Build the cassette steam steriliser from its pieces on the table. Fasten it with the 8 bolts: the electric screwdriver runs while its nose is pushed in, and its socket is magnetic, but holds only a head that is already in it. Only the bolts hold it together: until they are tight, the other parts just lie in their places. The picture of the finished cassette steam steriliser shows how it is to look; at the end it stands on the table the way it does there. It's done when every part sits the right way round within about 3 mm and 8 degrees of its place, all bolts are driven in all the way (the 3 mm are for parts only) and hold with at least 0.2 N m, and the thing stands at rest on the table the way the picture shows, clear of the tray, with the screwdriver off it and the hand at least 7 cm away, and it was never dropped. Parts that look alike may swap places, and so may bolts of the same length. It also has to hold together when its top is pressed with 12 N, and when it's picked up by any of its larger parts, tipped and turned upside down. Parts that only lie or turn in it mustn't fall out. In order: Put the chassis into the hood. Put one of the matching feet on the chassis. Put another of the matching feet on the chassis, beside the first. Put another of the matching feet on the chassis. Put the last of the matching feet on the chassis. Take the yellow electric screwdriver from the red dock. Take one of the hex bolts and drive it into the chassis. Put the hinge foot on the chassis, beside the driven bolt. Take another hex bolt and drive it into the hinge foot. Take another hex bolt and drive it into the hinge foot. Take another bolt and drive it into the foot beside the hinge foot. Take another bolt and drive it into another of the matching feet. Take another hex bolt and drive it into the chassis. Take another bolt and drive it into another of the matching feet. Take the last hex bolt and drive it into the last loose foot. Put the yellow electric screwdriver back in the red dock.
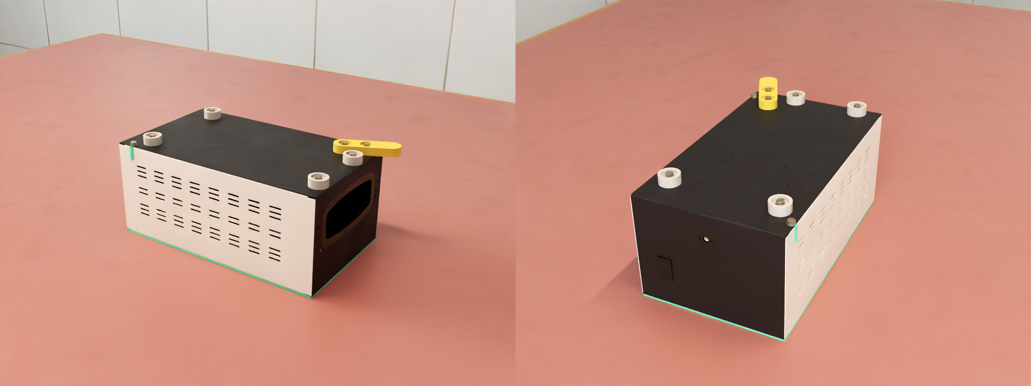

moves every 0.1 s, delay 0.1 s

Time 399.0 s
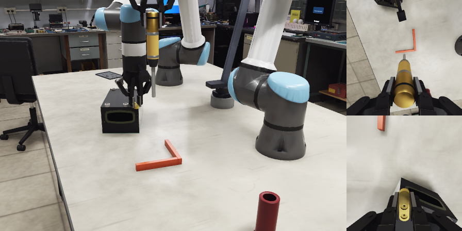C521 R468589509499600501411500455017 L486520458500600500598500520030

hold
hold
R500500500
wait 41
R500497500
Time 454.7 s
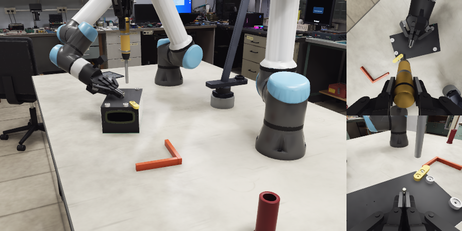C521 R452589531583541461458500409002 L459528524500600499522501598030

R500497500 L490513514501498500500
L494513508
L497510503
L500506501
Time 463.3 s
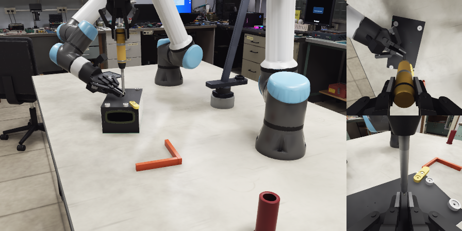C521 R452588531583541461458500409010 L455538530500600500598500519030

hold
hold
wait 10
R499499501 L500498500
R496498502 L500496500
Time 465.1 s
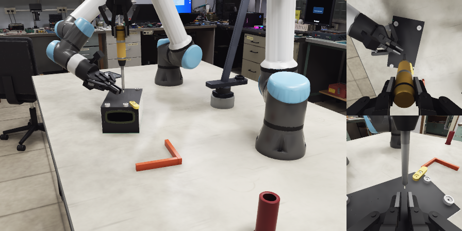C521 R449585533583541461458500409010 L456535529500600500598500519030

R483487526501499504500 L511494484
R486490534502499506495 L513498481
R487494542503499508500 L513503481
R489498548504498510500 L512507482
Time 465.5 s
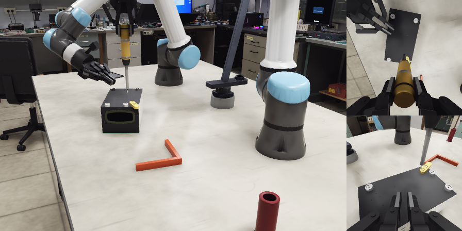C521 R442580543580546462458499409010 L460534523500600500598500519030

R490501553505497512500 L510510486
R491502554505498512500 L506509493
R491503556505498512500 L502507497
R491503555505497512500 L501505499
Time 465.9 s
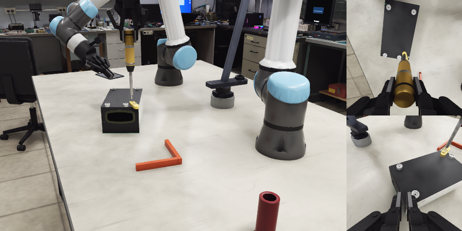C521 R437580569572562467460497408008 L464538517500600500598500519030

R491503554505497512500 L500502500
R490504554505498512500
R489505553505498512500
R489505554506497512500
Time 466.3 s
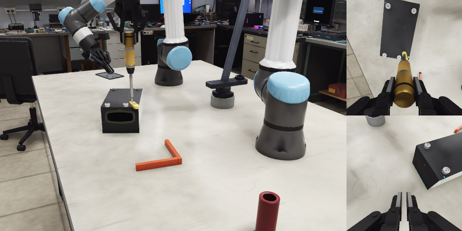C521 R433581592561574472463496407008 L464539517500600500598500519030

R490505555506497513500
R490505554506498513500
R490506554505498512500
R491507554505498512500
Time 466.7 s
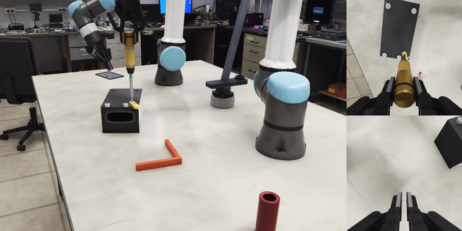C521 R428583615547586479466495406008 L464539517500600500598500519030

R490507555506498512500
R490508554506498512500
R490508554506497512500
R490508554506498512500
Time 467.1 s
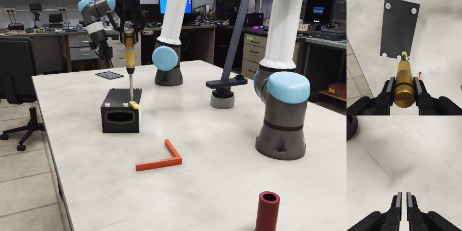C521 R424587639532593485469495405007 L464539517500600500598500519030

R490509554506498512500
R490509554505498512500
R490509554505498512500
R489510554506498512500
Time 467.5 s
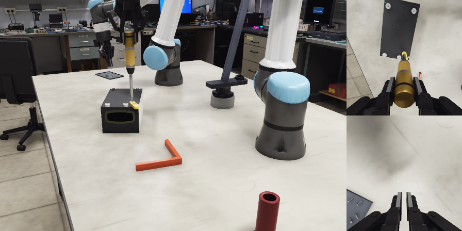C521 R420590662516598491472495404008 L464539517500600500598500519030

R489511554506498512500
R490510554506498512500
R490511553506499512500
R489512554506499512500
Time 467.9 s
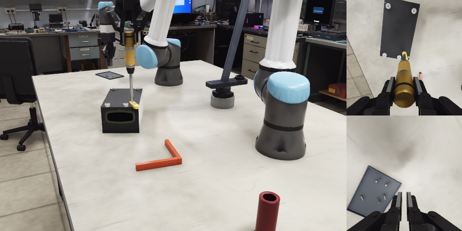C521 R415595685499600497475497403008 L464539517500600500598500519030

R490513550505498512500
R491514546505498511500
R492515538504499509500
R494518529503499507500
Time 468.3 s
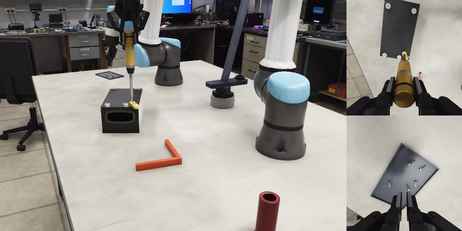C521 R412600704485599502478498403008 L464539517500600500598500519030

R496517518503500505500
R498516509502500503500
R498513503
R499509501
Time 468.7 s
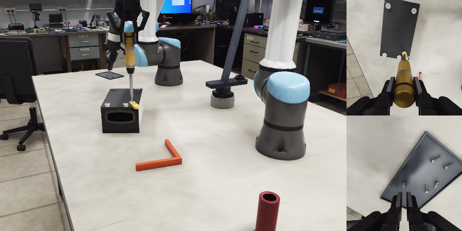C521 R410607712478598504478499402008 L464539517500600500598500519030

R500505500
hold
hold
hold
hold
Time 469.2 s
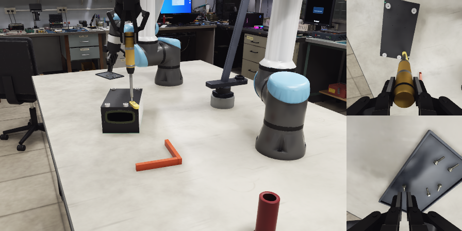C521 R410610713478597505478500402008 L464539517500600500598500519030

hold
hold
hold
hold
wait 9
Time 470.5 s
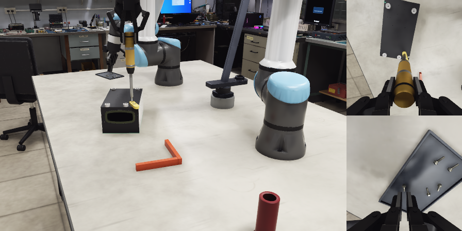C521 R410610713478597505478500402008 L464539517500600500598500519030

hold
hold
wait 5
R500501500
R500502500
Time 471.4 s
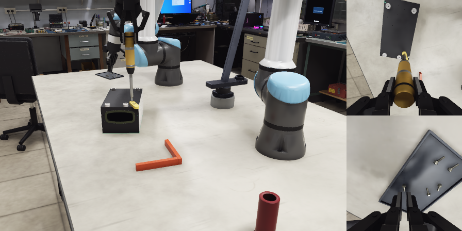C521 R410610713478597505478500402008 L464539517500600500598500519030

R500504500
R500504500
R500505500
R500504500
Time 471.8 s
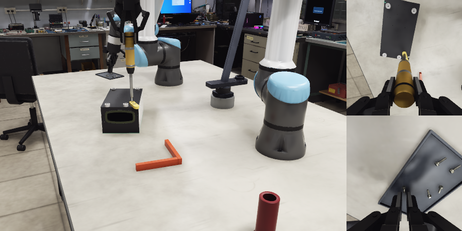C521 R410611713478597505478500402008 L464539517500600500598500519030

R500503500
R500502500
R500503500
R500500500
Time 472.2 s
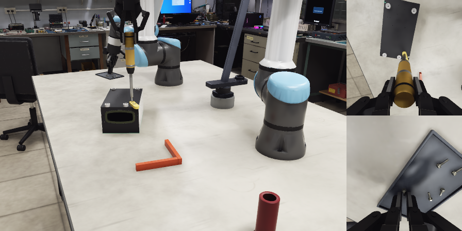C521 R410612713478597505478500402008 L464539517500600500598500519030

hold
hold
hold
hold
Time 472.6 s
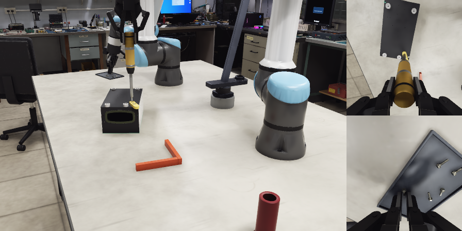C521 R410612713478597505478500402007 L464539517500600500598500519030

hold
hold
hold
hold
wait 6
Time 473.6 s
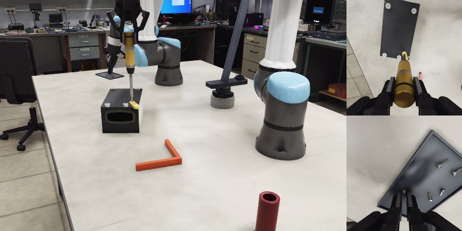C521 R410612713478597505478500402008 L464539517500600500598500519030

hold
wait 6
R500500500500500500495
L500500500
L500501500
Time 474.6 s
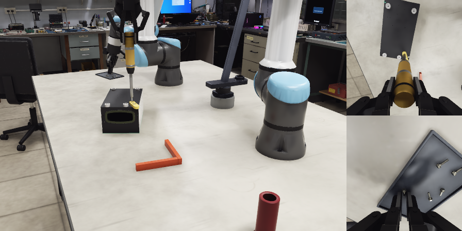C521 R410612713478597505478500402006 L464539517500600500598500519030

L500502499
L500503499
L500503500
L500503500
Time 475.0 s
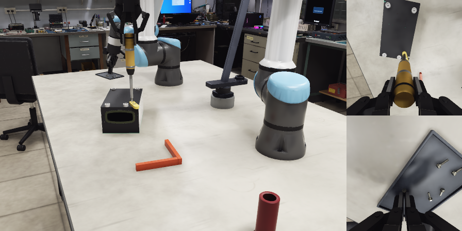C521 R410612713478597505478500402002 L464540517500600500598500519030

L500502500
L500501500
hold
hold
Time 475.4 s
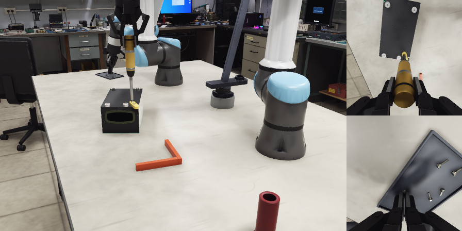C521 R410612713478597505478500402002 L464541517500600500598500519030

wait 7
L500500500
L500501500
L500502500
L500502500
L500502500
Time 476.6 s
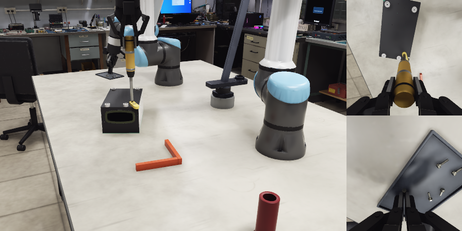C521 R410612713478597505478500402002 L464542517500600500598500519030

hold
hold
hold
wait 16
R500498500 L500500500
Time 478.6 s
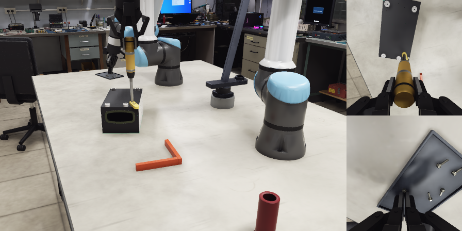C521 R410612713478597505478500402002 L464543517500600500598500519030

R500494500 L500501500
R500490496500500499500 L500502500
R502487490499500498500 L500504500
R504484480498501496500 L500505500
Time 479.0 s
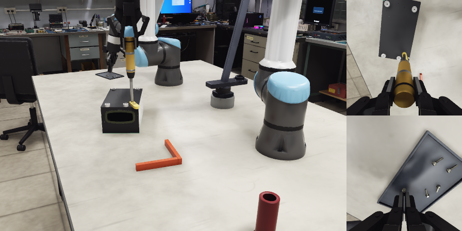C521 R410609711478598505478500402002 L464543517500600500598500519030

R506482471498501493500 L500505500
R507483461497501491500
R509484453496501489500
R510486449495501488500
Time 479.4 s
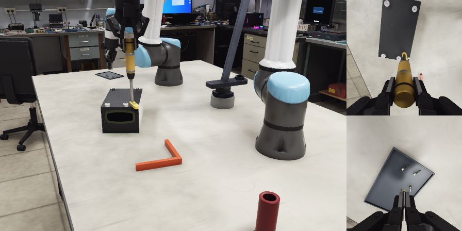C521 R413602698488599502476499403002 L464544517500600500598500519030

R510487448495501488500
R510488447495501487500
R511488447494502487500
R511489446494502487500
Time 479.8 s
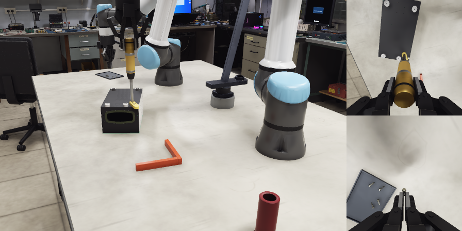C521 R417596675506600497475499403002 L464544517500600500598500519030

R511490446494501488500
R510490447495501488500
R509490447495502488500
R509490447494502487500
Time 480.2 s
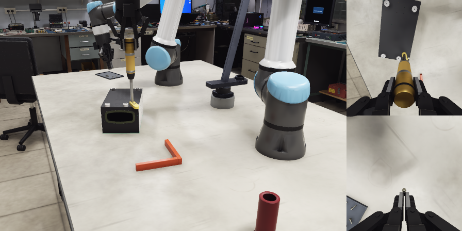C521 R422591652523597491472498404002 L464544517500600500598500519030

R510491446494502487500
R510491447494502487500
R510491445494502487500
R510492445494502488500
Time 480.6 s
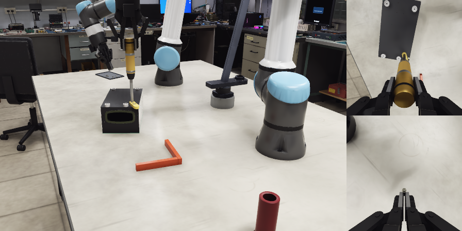C521 R426588632538592486470498405002 L464544517500600500598500519030

R511493446494502487500
R510493446494502487500
R510493445494502487500
R510494445495502487500
